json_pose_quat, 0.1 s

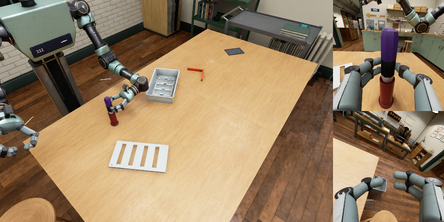R 701 -400 364, 92 -14 -36, 6 -87 49, 20, tips 0 -19 129, 12 18 131, -12 18 131. L 533 17 133, -8 -99 -11, -100 8 0, 24, tips 0 20 146, 12 -21 146, -12 -21 146. Base. Camera 1255 -350 877, -45 52 -72, 76 65 -1
{"right": {"position": [0.701, -0.400, 0.364], "rotation": [0.194, 0.808, 0.163, 0.532], "gripper": 0.020, "thumb": [0.000, -0.019, 0.129], "index": [0.012, 0.018, 0.131], "middle": [-0.012, 0.018, 0.131]}, "left": {"position": [0.533, 0.017, 0.133], "rotation": [0.490, 0.506, -0.546, 0.454], "gripper": 0.024, "thumb": [0.000, 0.020, 0.146], "index": [0.012, -0.021, 0.146], "middle": [-0.012, -0.021, 0.146]}, "base": [0.000, 0.000, 0.000]}

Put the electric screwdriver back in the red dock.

{"right": {"position": [0.701, -0.401, 0.364], "thumb": [0.000, -0.018, 0.129], "index": [0.012, 0.017, 0.131], "middle": [-0.012, 0.017, 0.131]}, "left": {"position": [0.532, 0.017, 0.133], "gripper": 0.019, "thumb": [0.000, 0.021, 0.146], "index": [0.012, -0.022, 0.146], "middle": [-0.012, -0.022, 0.146]}}
